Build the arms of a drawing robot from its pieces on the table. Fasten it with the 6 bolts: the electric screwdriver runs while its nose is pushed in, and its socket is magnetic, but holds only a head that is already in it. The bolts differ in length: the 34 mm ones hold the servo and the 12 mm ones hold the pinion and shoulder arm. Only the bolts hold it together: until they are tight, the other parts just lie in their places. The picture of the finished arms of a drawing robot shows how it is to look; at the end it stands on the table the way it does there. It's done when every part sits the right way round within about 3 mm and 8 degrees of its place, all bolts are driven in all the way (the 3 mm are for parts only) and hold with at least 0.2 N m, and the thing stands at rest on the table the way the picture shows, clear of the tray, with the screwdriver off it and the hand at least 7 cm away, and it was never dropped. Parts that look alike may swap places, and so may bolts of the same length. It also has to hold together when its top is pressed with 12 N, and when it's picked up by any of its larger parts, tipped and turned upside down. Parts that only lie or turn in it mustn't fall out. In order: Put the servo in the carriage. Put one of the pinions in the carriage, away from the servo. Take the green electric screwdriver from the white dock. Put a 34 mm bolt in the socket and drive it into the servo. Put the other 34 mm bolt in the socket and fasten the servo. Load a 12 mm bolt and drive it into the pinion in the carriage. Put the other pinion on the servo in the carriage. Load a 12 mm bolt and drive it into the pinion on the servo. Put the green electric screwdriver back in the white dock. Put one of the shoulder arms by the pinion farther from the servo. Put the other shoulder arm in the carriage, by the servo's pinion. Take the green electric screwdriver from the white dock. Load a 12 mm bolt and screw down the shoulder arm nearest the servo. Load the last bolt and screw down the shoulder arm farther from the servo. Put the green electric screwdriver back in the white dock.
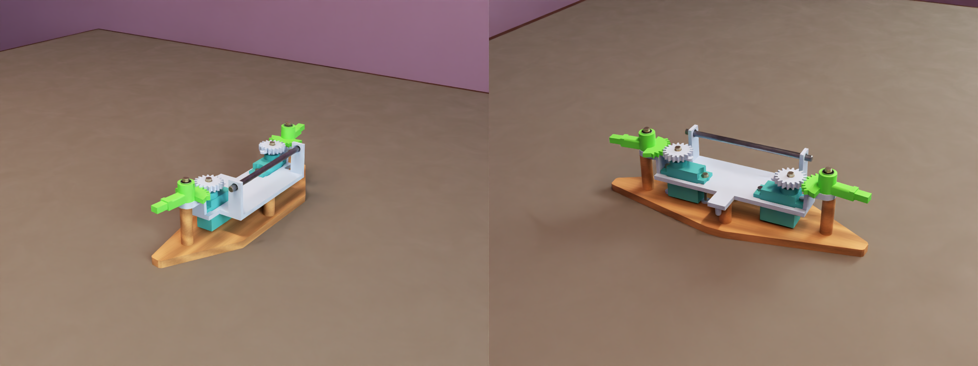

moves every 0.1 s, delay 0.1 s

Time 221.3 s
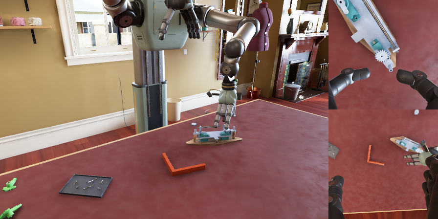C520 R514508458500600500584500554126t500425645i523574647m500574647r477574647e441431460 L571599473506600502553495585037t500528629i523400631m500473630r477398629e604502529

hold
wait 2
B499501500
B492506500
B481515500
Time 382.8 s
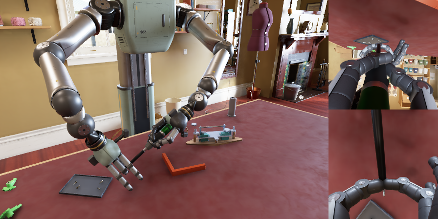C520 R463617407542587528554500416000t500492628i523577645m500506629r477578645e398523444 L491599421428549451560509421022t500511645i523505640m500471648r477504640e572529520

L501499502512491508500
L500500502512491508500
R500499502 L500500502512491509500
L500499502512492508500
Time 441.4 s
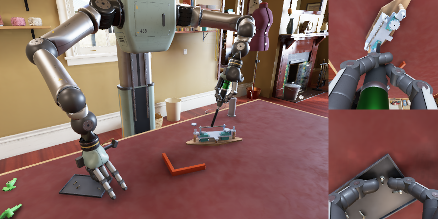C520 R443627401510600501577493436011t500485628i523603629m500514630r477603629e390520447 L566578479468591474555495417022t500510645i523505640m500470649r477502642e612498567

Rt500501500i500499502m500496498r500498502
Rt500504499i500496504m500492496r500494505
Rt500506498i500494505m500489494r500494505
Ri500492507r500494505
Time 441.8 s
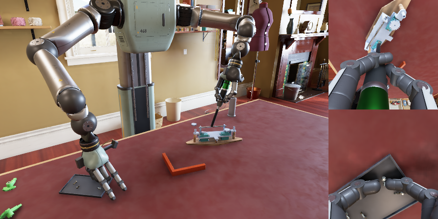C520 R442628401509600501577493436000t500489625i523599632m500507627r477598633e390520447 L566578479468591474555495417022t500510645i523505640m500470649r477502642e612498567

R500503501t500504501i500492506m500494498r500494505
Ri500495504r500494505
Ri500496503r500493505
Rt500502501m500498500r500495503 Lr500501499
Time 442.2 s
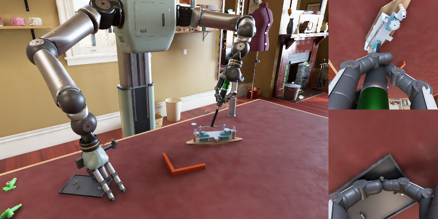C520 R442628401510600501577493436000t500490625i523591638m500506627r477594637e390520447 L566578479468591474555495417022t500510645i523505640m500470649r477502642e612498567

Rt500500502i500501499m500500501r500499501
Ri500504497
hold
Rt500501502i500505496m500498500r500501499
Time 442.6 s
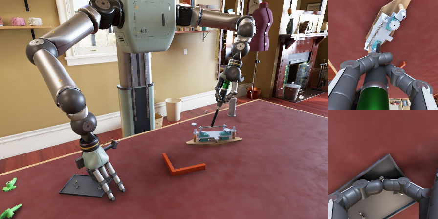C520 R442628401510600501577493436000t500491625i523592638m500506628r477594637e390520447 L566578479468591474555495417022t500510645i523505640m500470649r477502642e612498567

Rm500497499 Lr500499500
R500503501t500502501i500502498m500496499
R500502501m500495498r500497502
R500499501t500503500i500502499r500495503
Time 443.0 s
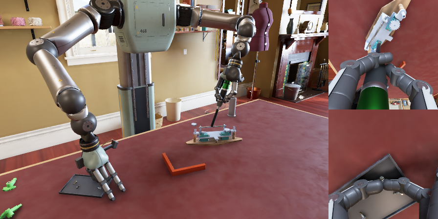C520 R442627401510600501577493436000t500491626i523590639m500506628r477594636e390520447 L566578479468591474555495417022t500510645i523505640m500470649r477502642e612498567

R500494501i500502499m500494497r500494504
R500489501t500505499i500501499m500493496r500494504
R500483501t500505498m500491495r500493504
R500483501t500506497i500499501m500490494r500494503
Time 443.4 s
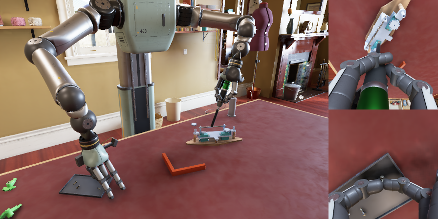C520 R442623401510600501577493436000t500492627i523589640m500506629r477587641e388518447 L566578479468591474555496417022t500510645i523505640m500470649r477502642e612498567

R500487501r500495503
R499493501i500501499r500494503
hold
R500498501i500499500
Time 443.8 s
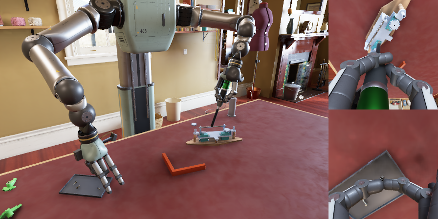C520 R442620401510600501577493436000t500492627i523589640m500506629r477580644e387517447 L566578479468591474555495417022t500510645i523505640m500470649r477502642e612498567

Rt500504499i500497501m500494497r500499500
Rt500502500i500498501m500497499r500504498
Rm500496498r500508496
Ri500503498r500509495
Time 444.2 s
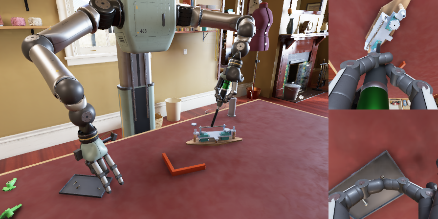C520 R442620401510600501577493436000t500492628i523587641m500506630r477584642e387517447 L566578479468591474555495417022t500510645i523505640m500470649r477502642e612498567

Rt500502498m500495496
Rt500503498i500501499m500493496
Rt500504498i500499501r500499500
Ri500497502m500492495r500498501
Rt500505497i500497502m500491494r500497502
Ri500497502r500497502
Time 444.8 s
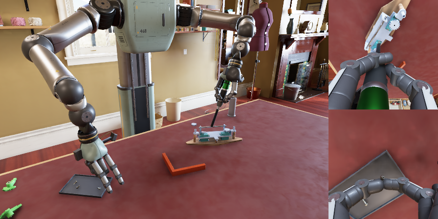C520 R442620401510600501577493436000t500492628i523587641m500506630r477586640e387517447 L566578479468591474555495417022t500510645i523505640m500470649r477502642e612498567

Rt500506496i500496502m500490493r500496503
Rm500489493r500495503
Rt500505497m500492495
Rt500502499i500501499m500496498r500501499
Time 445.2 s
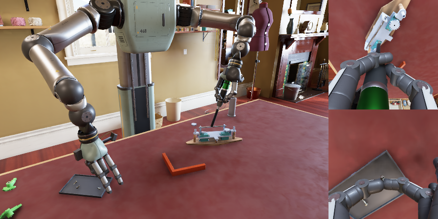C520 R442620401510600501577493436000t500492628i523583643m500506630r477581644e387517447 L566578479468591474555495417022t500510645i523505640m500470649r477502642e612498567

Ri500505497r500506497
Ri500507496r500508496
Rt500503498m500495497
Rt500504498i500502499m500494496r500502499
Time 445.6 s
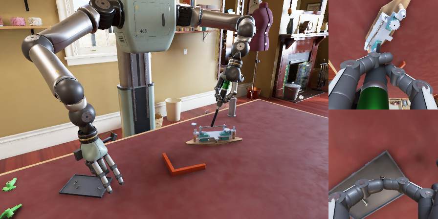C520 R442620401510600501577493436000t500492628i523589639m500506630r477589640e387517447 L566578479468591474555495417022t500510645i523505640m500470649r477502642e612498567

Ri500499500m500493496r500501499
Rt500505497i500498501m500492495
Ri500497502r500499500
Rt500506496i500497502m500491494r500497502
Ri500496503m500490494r500495503
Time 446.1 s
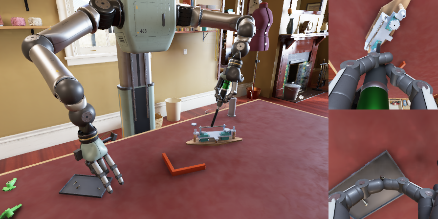C520 R442620401510600501577493436000t500492628i523587641m500505630r477589640e387517447 L566578479468591474555495417022t500510645i523505640m500470649r477502642e612498567

Ri500495503m500489493r500495503
R500499501500501500500t500507496r500496502 L499499500
R501497502501502499500r500496502 L494500497499500502500
R503495504502503498500i500498501r500496502 L487501493498500503500
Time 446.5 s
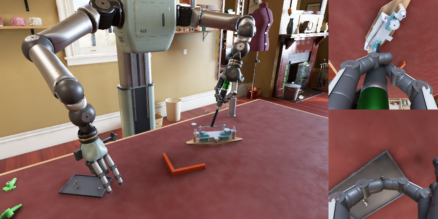C520 R443620401510599501576493435000t500492628i523582644m500505630r477583643e387517447 L565578479468591474555495417022t500510645i523505640m500470649r477502642e612499567

R505493506503505497500t500504497m500492495 L479503487497500505500
R507492508505507496500t500502499i500502499m500496498r500501499 L470506482496500506500
R509491510507509495500i500506497r500506497 L463508479495500508500
R511491512508509494500i500508495r500508495 L460507476494500509500
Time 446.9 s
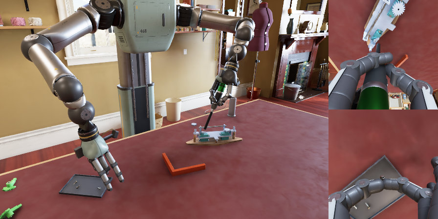C520 R445617403515599506570494429000t500493628i523582644m500505630r477581643e386516447 L554580472460587469555496417022t500510645i523505640m500470649r477501642e610504561

R512493513509508493500t500502498i500507495r500507496 L460507476494500509500
R512495514509508492500i500505496r500505497 L460507475494500509500
R511498513508506493500i500504498r500504498 L461507476494500509500
R511500512508505493500e504502499 L460507476494500509500
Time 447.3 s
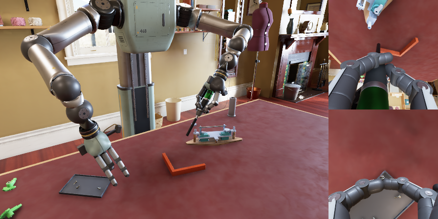C520 R451615409527595516560496420000t500492628i523590638m500505630r477590639e386517448 L537584461449578463556497417022t500510645i523505640m500470649r477501642e604514553

R512503513508504492500i500501499r500501499 L459508476494500509500r500504498
R511504512507503493500r500501499 L458508475494500509500
R509506511506502494500 L457509475493500509500r500503498
R507504508504501495500 L458508475493500509500r500501500
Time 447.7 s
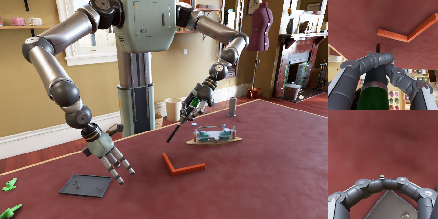C520 R456617414538589525555500416000t500492628i523591637m500505630r477592637e387519448 L516588448438565456556498417022t500510645i523505640m500470649r477504640e596524545

R505503507503501496500t500503499i500501500 L459508476494500509500r500499501
R503502505 L460508476495500509500
L463509479495500507500
R501499501500500500500t500503498m500496497 L467509482496500506500
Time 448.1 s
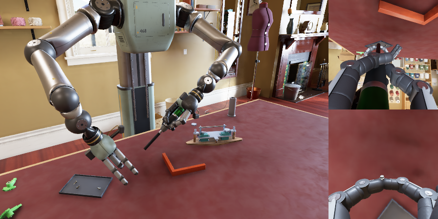C520 R458618415542587527554500416000t500493628i523593637m500505630r477592637e388521448 L500592438431554453556499417022t500510645i523505640m500470649r477503641e584534536

L473509486497499504500
Rm500495497 L481507490498499502500
L490504495499500501500
L495502498
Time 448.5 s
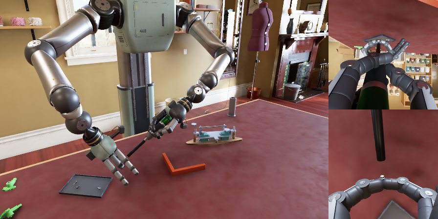C520 R458618415542587527554500416000t500493628i523592637m500505630r477592637e388521448 L489595432428549450556499417022t500510645i523505640m500470649r477503641e576538532

hold
hold
hold
hold
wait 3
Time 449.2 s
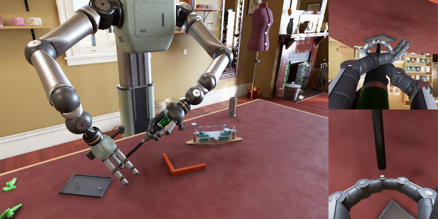C520 R458618415542587527554500416000t500493628i523592637m500505630r477592637e388521448 L488596432428549450556499417022t500510645i523505640m500470649r477503641e575538532

hold
hold
hold
hold
Lr500499500
hold
hold
hold
Lr500502499
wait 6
Lt500476486
hold
hold
Lr500500499
Lr500499500
hold
Lr500500501
hold
hold
hold
Lr500501499
hold
L500498501499501499500
L499499501495504496500
L497501500489508493500r500499500
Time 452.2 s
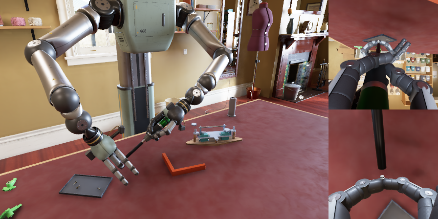C520 R458618415542587527554500416000t500493628i523592637m500505630r477592637e388521448 L488596432428549451554495416022t500510645i523505640m500470649r477503641e575537531

L495502498483512489500r500499501
L495501498481513487500
L496501499486510490500
L497501500492506495500r500501500
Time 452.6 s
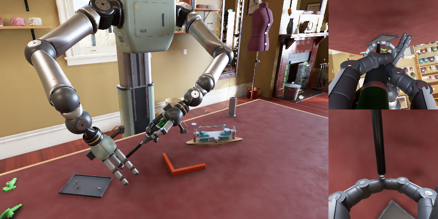C520 R458618415542587527554500416000t500493628i523592637m500505630r477592637e388521448 L486598431428549451536467413022t500510645i523505640m500470649r477502641e575535528

R500498502 L498499499r500501499
L498499500
L499500501
L499500501
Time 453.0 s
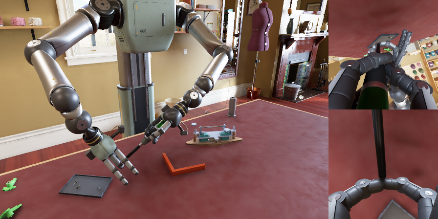C520 R458618415542587527554500416000t500493628i523592637m500505630r477592637e388521448 L485598430427548452534464413022t500510645i523505640m500470649r477503641e574535527

L500500501500500499500r500499501
L500499501502499500500
L501499501506496504500
Rm500496498 L501500502510493507500
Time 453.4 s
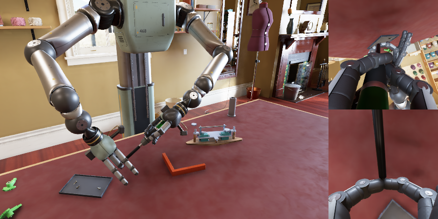C520 R458618415542587527554500416000t500493628i523592637m500505630r477592637e388521448 L485598430427549452535466413022t500510645i523505640m500470649r477502641e573535527

L501500502512491508500r500501500
L500500502512491509500e497503501
L501500501512491508500
R499500501 L501500501512491508500
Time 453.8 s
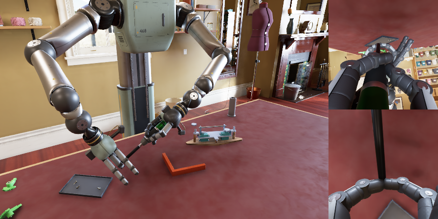C520 R458618415542587527554500416000t500493628i523592637m500505630r477592637e388521448 L485599430428549451549487414022t500510645i523505640m500470649r477503642e572537528

L501500502512491508500
L501499502512492508500
L501499502512492508500
L501499502512491508500
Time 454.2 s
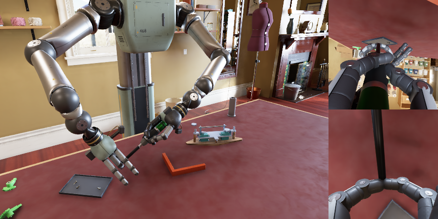C520 R458618415542587527554500416000t500493628i523592637m500505630r477592637e388521448 L486600430428550451561512422022t500510645i523505640m500470649r477503642e571539529

L501500503512491508500
L501500503512491509500
L501499502512492509500
L501499503512492508500
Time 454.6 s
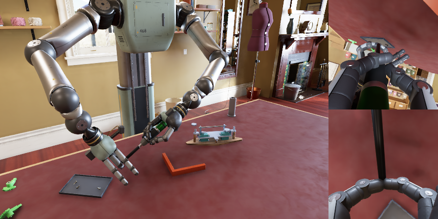C520 R458618415542587527554500416000t500493628i523592637m500505630r477592637e388521448 L486601431428550451568534435022t500510645i523505640m500470649r477503642e570542531

L501499503512491508500
L500499503512491508500
L500499503512491508500
L501499503512492508500
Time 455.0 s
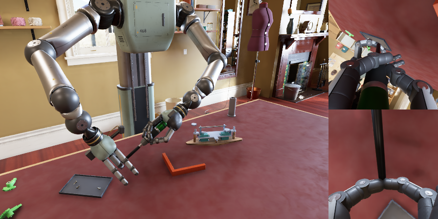C520 R458618415542587527554500416000t500493628i523592637m500505630r477592637e388521448 L486601431429551451570553452022t500510645i523505640m500470649r477503642e568545533

L501499503512492508500r500500499
L501499502510492507500
L500500501504497503500
L499499501499501500500
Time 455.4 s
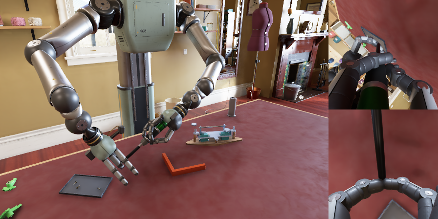C520 R458618415542587527554500416000t500493628i523592637m500505630r477592637e388521448 L486601431429551452569564467022t500510645i523505640m500470649r477503641e567546534

L499499501498501499500r500500501
hold
hold
hold
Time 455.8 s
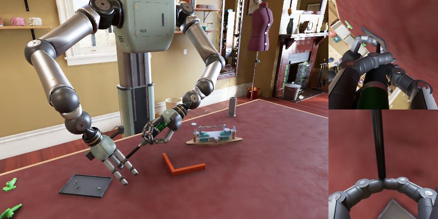C520 R457618415542587527554500416000t500493628i523592637m500505630r477592637e388521448 L486601431429551452569563465022t500510645i523505640m500470649r477503642e567546534

Lr500500499
L501498502
hold
L502497502
Lr500500501
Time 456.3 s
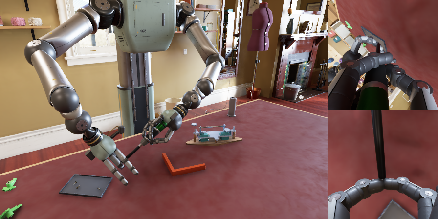C520 R458618415542587527554500416000t500493628i523592637m500505630r477592637e388521448 L486601431429551452569563465022t500510645i523505640m500470649r477503641e567546534

hold
hold
hold
Lr500500499
hold
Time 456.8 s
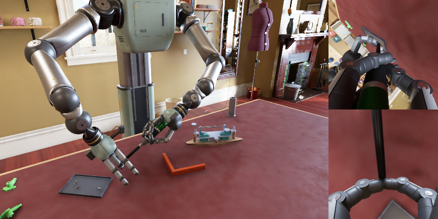C520 R458618415542587527554500416000t500493628i523592637m500505630r477592637e388521448 L486601431429551452569563465022t500510645i523505640m500470649r477503642e567546534

Rt500502498m500497498 Lt500476487
Rt500501500m500499500
Rt500499500m500501500
L501498502r500500501
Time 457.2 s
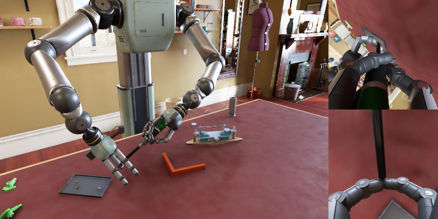C520 R458618415542587527554500416000t500492629i523592637m500506630r477592637e388521448 L486601431429551452569563465022t500510645i523505640m500470649r477503641e567546534

Rt500499500m500501500
Rt500498500m500502500
Rt500496500m500504500
Rm500504500 Lr500500499
Rt500497500i500502498m500504500r500502498
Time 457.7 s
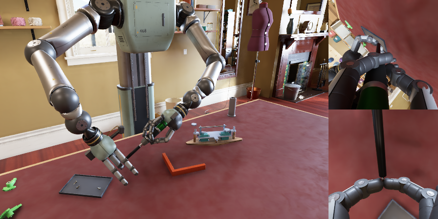C520 R458618415542587527554500416001t500490629i523592637m500509630r477592637e388521448 L486601432429551452569563465022t500510645i523505640m500470649r477503642e567546534

Rt500498500i500506495r500506495
Rt500498500i500508494r500508494
Rt500495500i500507495m500504500 Lr500499501
Ri500505496r500505496
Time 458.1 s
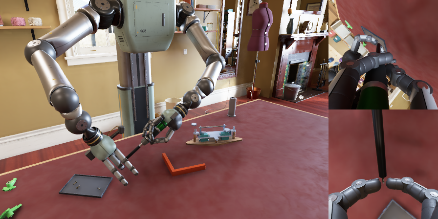C520 R458618415542587527554500416007t500487628i523599632m500512630r477599632e388521448 L486601432429551452569563465022t500510645i523505640m500470649r477503641e567546534

hold
Lr500503498
Ri500503498
hold
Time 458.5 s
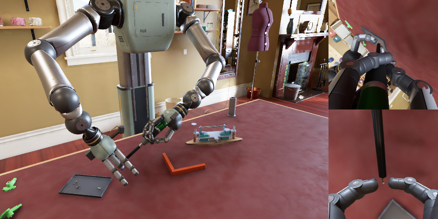C520 R458618415542587527554500416014t500483628i523600631m500515630r477602629e388521448 L486601432429551452569563465022t500510645i523505640m500470649r477503641e567546534

R499497501i500502498 Lt500476486r500501500
R498494500 Lr500499501
R496490499
R496489499
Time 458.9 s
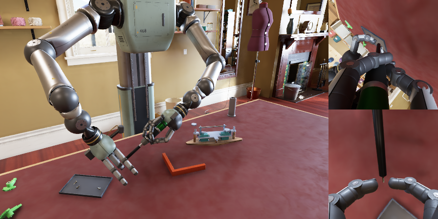C520 R457617415542587527554500416014t500483628i523603629m500515630r477602629e387520448 L486601432429551452569563465022t500510645i523505640m500470649r477503641e567546534

R497490499
R498493499 Lr500501499
R499496500
hold
